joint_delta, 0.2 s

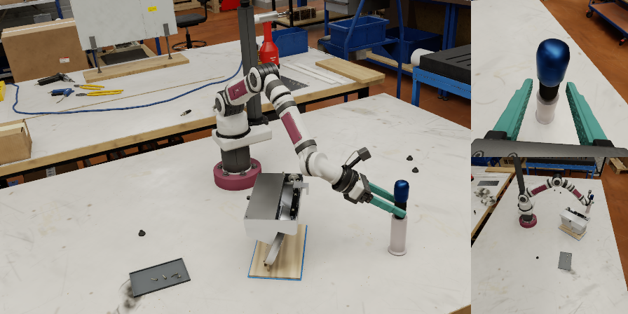R joints -3 55 77 66 56 45, 581 214 140, 37 75 -54, 90 -44 0, 50. Camera 1382 -471 818, -85 29 -45, 37 92 -10

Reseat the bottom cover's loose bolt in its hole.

R521466535482519490500
